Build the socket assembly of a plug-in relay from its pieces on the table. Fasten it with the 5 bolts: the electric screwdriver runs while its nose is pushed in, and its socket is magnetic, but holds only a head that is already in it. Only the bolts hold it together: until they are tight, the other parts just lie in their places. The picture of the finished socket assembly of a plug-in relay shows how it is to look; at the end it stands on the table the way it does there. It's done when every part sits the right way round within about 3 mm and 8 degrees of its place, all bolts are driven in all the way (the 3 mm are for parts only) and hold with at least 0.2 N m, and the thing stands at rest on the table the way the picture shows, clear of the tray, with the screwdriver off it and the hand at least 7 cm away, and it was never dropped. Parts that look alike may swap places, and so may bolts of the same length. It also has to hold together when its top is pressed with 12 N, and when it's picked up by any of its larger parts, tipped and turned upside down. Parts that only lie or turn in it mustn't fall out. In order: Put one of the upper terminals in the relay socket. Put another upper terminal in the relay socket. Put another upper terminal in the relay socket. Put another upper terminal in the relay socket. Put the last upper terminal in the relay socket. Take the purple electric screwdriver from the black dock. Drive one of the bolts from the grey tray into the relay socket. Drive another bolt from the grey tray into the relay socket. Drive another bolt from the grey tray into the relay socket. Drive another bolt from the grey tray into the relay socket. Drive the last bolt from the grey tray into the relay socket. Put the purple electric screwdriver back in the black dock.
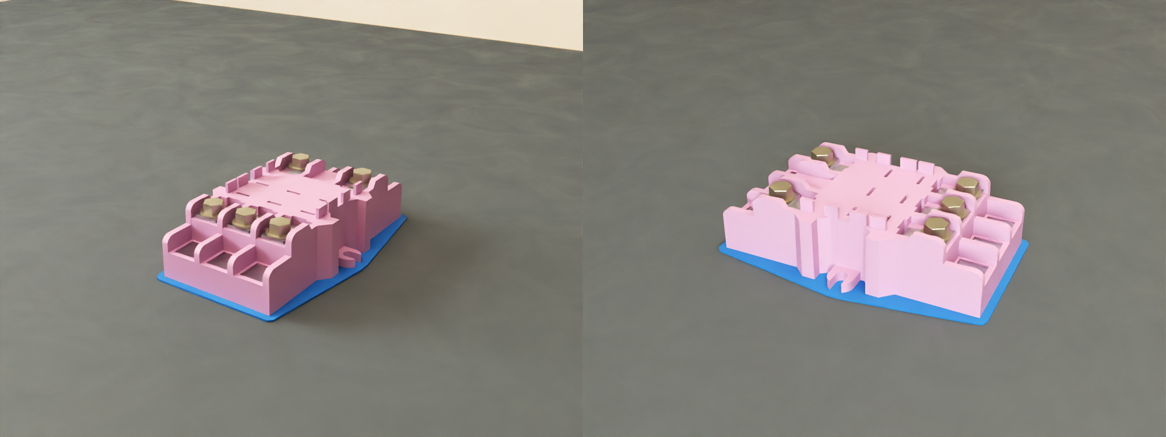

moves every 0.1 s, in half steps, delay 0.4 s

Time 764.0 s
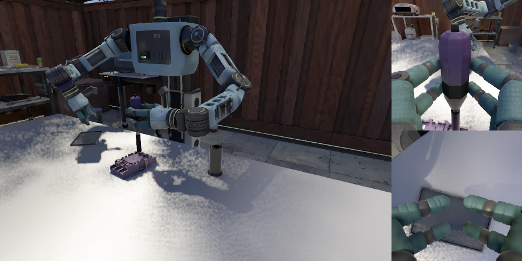C520 R394577478539590518544499410014t519485609i519515609m481515609r481485609e353530542 L456552427412505548548501588026t519520630i519477631m481477631r481520630e539537467

Li499539478m499539478r499463478
Li499539478m499539478r499463478
Li499539478m499539478r499463478
Li499539478m499539478r499463478
Li499539478m499539478r499463478
Li499539478m499539478r499463478
Li499539478m499539478r499463478
Li499539478m499539478r499463478
Li499539478m499539478r499463478
Li499539478m499539478r499463478
Li499539478m499539478r499463478
Li499539478m499539478r499463478
Li499539478m499539478r499463478
Li499539478m499539478r499463478
Li499539478m499539478r499463478
Li499539478m499539478r499463478
Li499539478m499539478r499463478
Li499539478m499539478r499463478
Li499539478m499539478r499463478
Li499539478m499539478r499463478
Li499539478m499539478r499463478
Li499539478m499539478r499463478
Li499539478m499539478r499463478
Li499539478m499539478r499463478
Li499539478m499539478r499463478
Li499539478m499539478r499463478
Li499539478m499539478r499463478
Li499539478m499539478r499463478
Li499539478m499539478r499463478
Li499539478m499539478r499463478
Li499539478m499539478r499463478
Li498539478m499539478r499463478
Li498539478m499539478r499463478
Li498539478m499539478r499463478
Li498539478m499539478r499463478
Li498539478m499539478r499463478
Li498539478m499539478r499463478
Li498539478m498539478r499463478
Li498539478m498539478r499463478
Li498539478m498539478r499463478
Li498539478m498539478r499463478
L498500504i498539478m498539478r499463478
L495498506i498539478m498539478r499463478
L495498506i498539478m498539478r499463478
L495498506i498539478m498539478r499463478
L495498504i498539478m498539478r498463478
L497500505i498539478m498539478r498463478
L501500503i498539478m498539478r498463478
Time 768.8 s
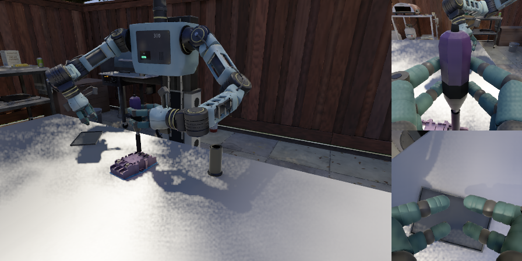C520 R394577478539590518544499410014t519485609i519515609m481515609r481485609e353530542 L455552428412506548548501588026t519520630i519477631m481477631r481520630e539537467

L504500502i498539478m498539478r498463478
Li498539478m498539478r498463478
Li498539478m498539478r498463478
L501500503i498539478m498539478r498463478
